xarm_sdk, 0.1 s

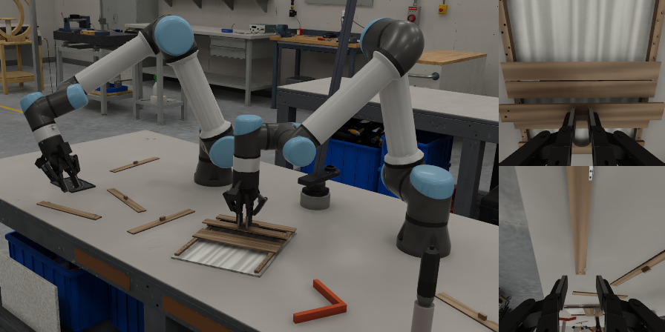R 608 -518 95, -11 48 -87, -97 -23 0, 42. L 383 19 66, 1 -1 -100, 33 -95 1, 17. Camera 1555 1042 698, -72 -62 -29, -66 75 3
right.set_servo_cartesian([608.4, -517.9, 95.4, 180.0, 29.4, -76.9])
right.set_gripper_position(420)
left.set_servo_cartesian([383.3, 18.9, 66.1, 179.5, -0.5, 19.0])
left.set_gripper_position(164)

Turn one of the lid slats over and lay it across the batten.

right.set_servo_cartesian([608.4, -518.0, 95.4, 180.0, 29.4, -76.9])
left.set_servo_cartesian([383.3, 18.9, 60.1, 179.5, -0.5, 19.0])
left.set_gripper_position(1)
